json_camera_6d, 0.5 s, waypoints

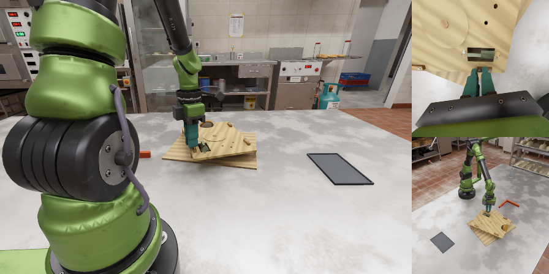R -43 14 569, 1 91 42, 45 37 -81, 11. Camera 314, -1 -90 -43
{"arm": {"position": [-0.043, 0.014, 0.569], "rotation": [0.893, -0.200, 0.403, 0.450, 0.369, -0.813], "gripper": 0.011}}

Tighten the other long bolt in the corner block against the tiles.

{"arm": {"position": [-0.043, 0.014, 0.569], "rotation": [0.893, -0.200, 0.403, 0.450, 0.369, -0.813], "gripper": 0.008}}
